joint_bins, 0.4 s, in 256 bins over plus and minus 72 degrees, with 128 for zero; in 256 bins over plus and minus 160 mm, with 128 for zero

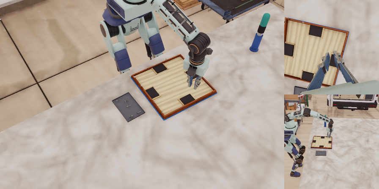R joints 34 63 44 76 -37 62 79, 607 -55 82, -7 12 -99, 91 42 -1, 18. Torso joints 354. Base. Camera 1214 -738 1099, -53 34 -78, 56 83 -1

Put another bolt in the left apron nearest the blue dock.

136 136 135 115 123 158 66 29 128 128 128 128
